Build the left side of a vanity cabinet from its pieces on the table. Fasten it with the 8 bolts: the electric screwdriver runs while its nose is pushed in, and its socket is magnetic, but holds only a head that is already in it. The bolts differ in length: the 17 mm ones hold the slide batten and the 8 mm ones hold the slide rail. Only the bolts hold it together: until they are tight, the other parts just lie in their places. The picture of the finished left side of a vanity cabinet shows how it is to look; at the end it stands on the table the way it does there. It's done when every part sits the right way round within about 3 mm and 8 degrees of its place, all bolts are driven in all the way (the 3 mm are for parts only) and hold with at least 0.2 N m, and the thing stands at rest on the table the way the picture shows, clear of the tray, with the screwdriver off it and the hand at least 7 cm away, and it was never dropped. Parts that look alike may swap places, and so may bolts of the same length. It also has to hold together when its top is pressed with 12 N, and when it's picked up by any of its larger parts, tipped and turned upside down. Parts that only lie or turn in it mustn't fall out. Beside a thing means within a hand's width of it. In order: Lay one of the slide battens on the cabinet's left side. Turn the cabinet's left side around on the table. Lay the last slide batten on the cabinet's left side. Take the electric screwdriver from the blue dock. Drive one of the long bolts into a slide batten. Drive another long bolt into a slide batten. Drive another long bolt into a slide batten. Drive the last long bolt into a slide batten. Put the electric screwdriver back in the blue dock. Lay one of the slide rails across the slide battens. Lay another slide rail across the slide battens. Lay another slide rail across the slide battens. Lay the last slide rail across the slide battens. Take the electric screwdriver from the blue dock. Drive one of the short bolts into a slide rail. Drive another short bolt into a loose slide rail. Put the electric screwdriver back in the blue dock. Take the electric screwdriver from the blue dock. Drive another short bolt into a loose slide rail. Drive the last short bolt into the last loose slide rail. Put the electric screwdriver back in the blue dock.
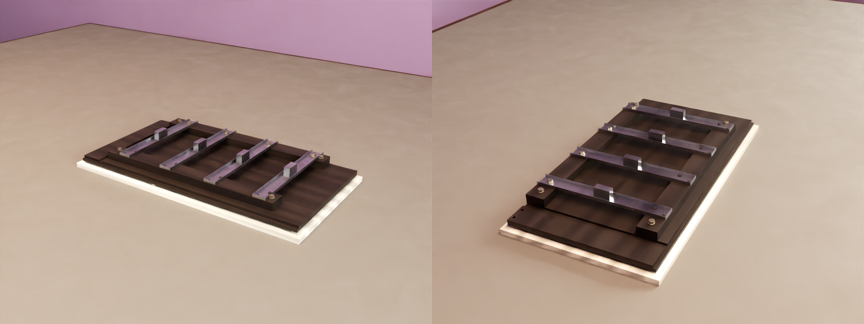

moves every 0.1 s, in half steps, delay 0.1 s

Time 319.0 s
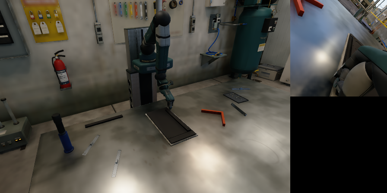C528 R535646481502600493531493405000t521544580i518546624m506544574e524508504

R486502494500504500500i499505502
R486502494500504500500i499504501
R487502495500504500500
R487504495
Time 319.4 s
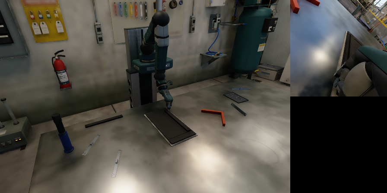C528 R533646480502600493528493404000t521544580i518546624m506544574e522508503

R485504495500504500500i499506502
R485504495500504500500i499507503
R485504495500504500500
R486504494i499506502
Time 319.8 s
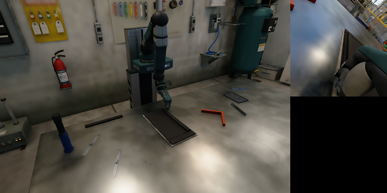C528 R531646479502600493526493404000t521544580i518547624m506544574e520508503

R486504494500504500500
R486504494i499504501
R486504494500504500500
R486504494
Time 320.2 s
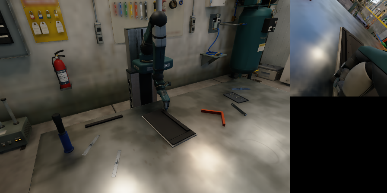C528 R529646478502600493523493403000t521544580i518547624m506544574e519508502

R486504494499504501500i498506502
R486504494497504500500
R488504492
R488506492500504500500
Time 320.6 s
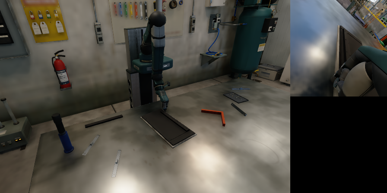C528 R526646477502600492521491403000t521544580i517547624m506544574e517508502

R488506492500504500500
R485506492500504500500i498507502
R485506492499504501500
R486506491
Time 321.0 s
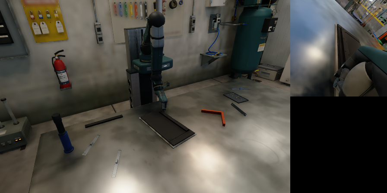C528 R524646476502600491518491402000t521544580i517547624m506544574e515508501

R486508491499504501500
R486508491i498507502
R486508491500504500500
R486508491499504499500i498508502
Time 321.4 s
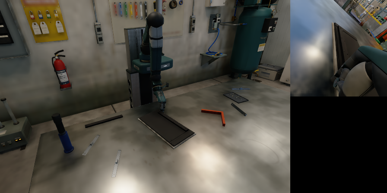C528 R522646475502599490516490402000t521544580i517546624m506544574e514509501

R486508491497504500500
R486508491i498509503
R486506491499504501500
R486506494
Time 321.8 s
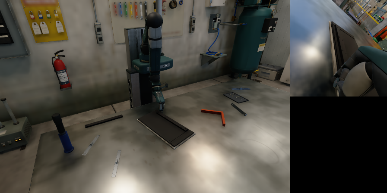C528 R520646473502599488514488402000t521544580i517547624m506544574e512509500

R486508494500504500500i498507502
R485508492500504500500i498508502
R485506492499504501500
R486506491
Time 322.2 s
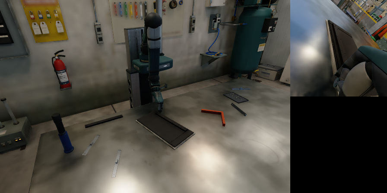C528 R518646472502599488511487401000t521544580i517548624m506544574e510509500

R488506492500502500500i498508503
R489506491500504500500i498509503
R488506490i498507502
R488506490500504500500i499506502
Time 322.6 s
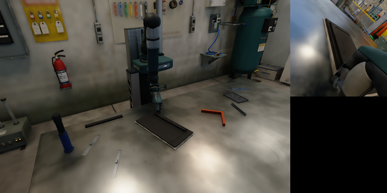C528 R516646471501599487509487401000t521544580i517549625m506543574e509510499

R489506491
R489506491499502501500
R488506490499502501500
R486504488500504500500
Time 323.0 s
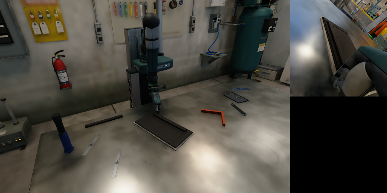C528 R514646470501599486508486401000t521544580i517548625m506543574e508510499

R486506488500504500500i498507501
R488506490
R488504490500502500500
R488504490500504500500
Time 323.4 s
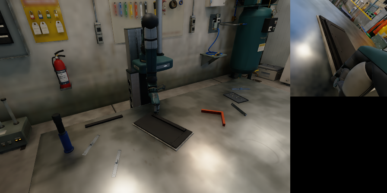C528 R512646468501599486505486401000t521544580i517547624m506544574e506510499

R488504490i498508502
R489502488i498509502
R488502487500502500500
R488502487500504500500
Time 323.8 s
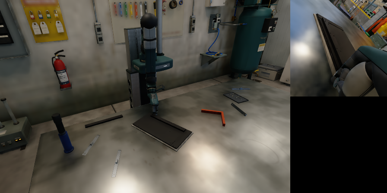C528 R510646466501599486503486401000t521544580i517548625m506544574e505510499

R489502488
R489502488500502500500
R489502488500502500500
R489502488500502500500
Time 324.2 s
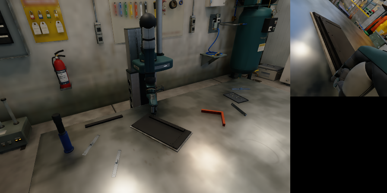C528 R508646464500599486501486401000t521544580i517548625m506543574e503510499

R489502488500502500500
R489502488500502500500
R491500487500502500500
R492500488500502500500i498507502
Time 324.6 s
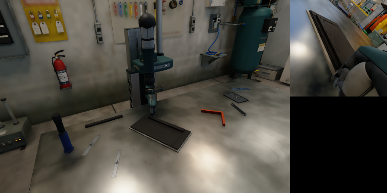C528 R506646462500599486500486401000t521544580i517549625m506543574e502510499

R492502488500502500500
R490502490500502500500i499503501
R490502490500502500500i500501500
R491504487500502500500
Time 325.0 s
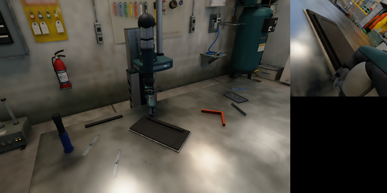C528 R505646460500599486499486401000t521544580i517550625m506543574e501510499

R492504488500502500500i500499500
R490502490500502500500
R490502490i499502501
R492502488500502500500
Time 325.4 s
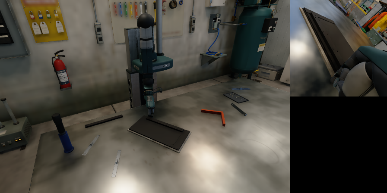C528 R503646458500599486497486401000t521544580i518544623m506543574e500510499

R492504488i499505502
R492504488500502500500
R492502488
R492502488500502500500i499507502
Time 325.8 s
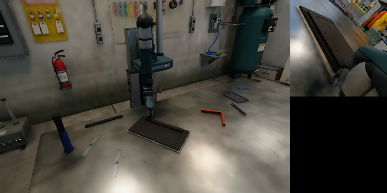C528 R502646456499599486496486401000t521544580i518543623m506544574e499510499

R492504488i499507503
R492504486
R492504486500502500500
R492506488i498510503
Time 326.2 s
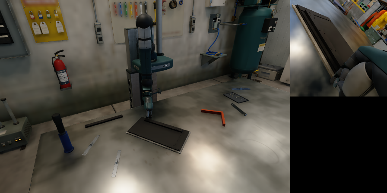C528 R500647454499599486495486401000t521544580i518542622m506544574e499510498

R490504490i498511504
R491504487
R492504486500502500500
R492504486
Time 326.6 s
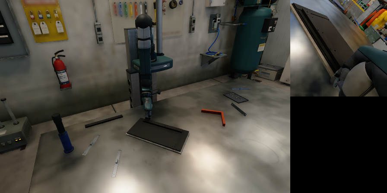C528 R499646452499599486494486401000t521544580i518544623m506543574e498511498

R492504486
R492504486
R492504486500502500500
R492502486
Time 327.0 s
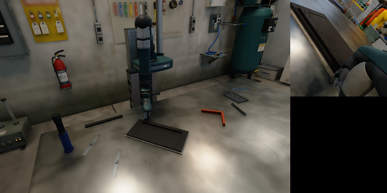C528 R498646450499599486493486401000t521544580i518545623m506543574e497511498

R493502484
R495502486
R493502487i499506502
R492502486500502500500
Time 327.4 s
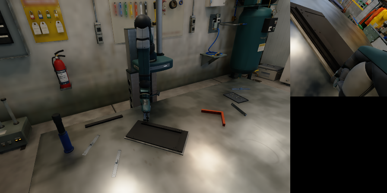C528 R496646447499599487492486401000t521544580i518546624m506543574e496511498

R492500486
R495502486
R495502488
R495502488i499506502
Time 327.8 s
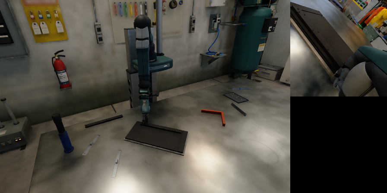C528 R495646445499599487491487401000t521544580i518544623m506543574e496511498

R495502488i499506502
R496504487
R495504486499502499500
R495502486i498510503
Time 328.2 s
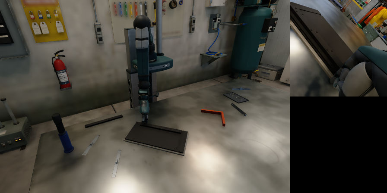C528 R494646443499599487491487401000t521544580i518541622m506544574e495512498

R495502486i498510504
R498502486i498509503
R496504487i499507503
R498506486500500500500
